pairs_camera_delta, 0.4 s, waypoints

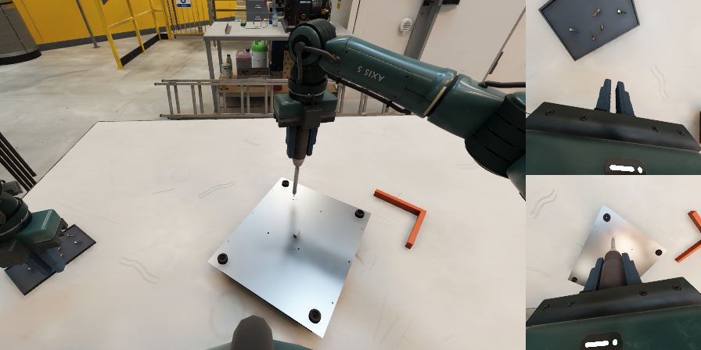R 79 -54 526, 0 76 64, 98 -14 17, 30. L -395 171 456, 0 76 65, 95 -20 23, 10. Base. Camera 504, 0 -76 -65

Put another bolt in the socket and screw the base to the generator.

R: position x=-1 y=-1 z=-1 rotation rx=+0.1 ry=+0.0 rz=+0.1 grip=-29 | L: position x=-32 y=-5 z=+11 rotation rx=-0.1 ry=-22.3 rz=-19.3
